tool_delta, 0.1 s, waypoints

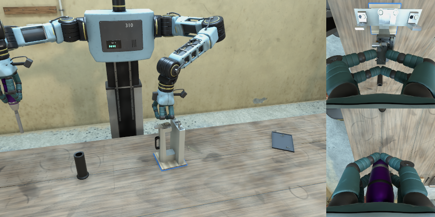R -500 348 746, 2 100 0, 22 -1 -98, 0, tips 20 -7 130, 19 5 131, -19 9 129, -19 -9 129. L -7 506 872, -12 99 -2, 32 2 -95, 11, tips 19 14 108, 19 -13 109, -19 -6 107, -19 6 107. Base. Camera 709, 0 46 89, 100 0 0

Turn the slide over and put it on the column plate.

R500500499501501500500t499508496i500485492m500489495r500512495 L513509509500500500489t500496499i500506497m500504496r500496496 B500499500
